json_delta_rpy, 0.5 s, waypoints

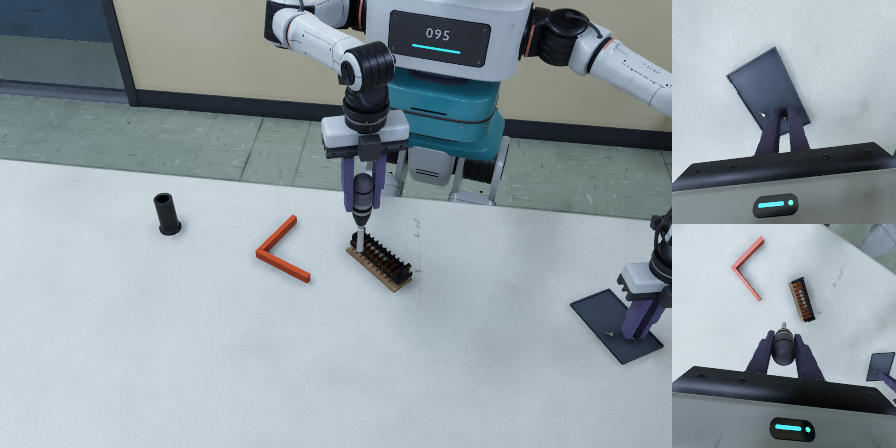R 554 -33 247, 0 0 -100, -48 88 0, 35. L 493 480 23, 0 0 -100, -39 92 0, 14. Base. Camera 1307 172 961, -67 -23 -70, -32 95 0

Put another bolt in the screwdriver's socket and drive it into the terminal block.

{"right": {"position": {"x": -0.2, "y": 0.0, "z": 1.1}, "rotation": {"roll": 0.1, "pitch": 0.0, "yaw": 0.0}, "grip": 0.20}, "left": {"position": {"x": 15.7, "y": 5.7, "z": 36.8}, "rotation": {"roll": 6.0, "pitch": -13.5, "yaw": -0.7}, "grip": 0.09}}
